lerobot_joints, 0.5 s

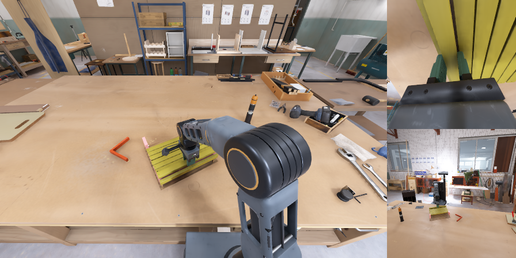R joints -27 16 109 0 55 87, 433 192 849, 0 0 -100, 87 50 0, 26. Torso joints 345. Base. Camera 25 167 1382, 76 1 -65, 1 -100 0
{"j1.pos": -27.2, "j2.pos": 16.2, "j3.pos": 108.7, "j4.pos": 0.0, "j5.pos": 55.0, "j6.pos": 87.3, "grip.pos": 28, "t1.pos": 345.1, "forward.pos": 0.0, "left.pos": 0.0, "turn_left.pos": 0.0}

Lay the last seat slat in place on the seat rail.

{"j1.pos": -27.2, "j2.pos": 17.1, "j3.pos": 109.3, "j4.pos": 0.0, "j5.pos": 53.5, "j6.pos": 87.3, "grip.pos": 0, "t1.pos": 345.2, "forward.pos": 0.2, "left.pos": 0.0, "turn_left.pos": 0.0}
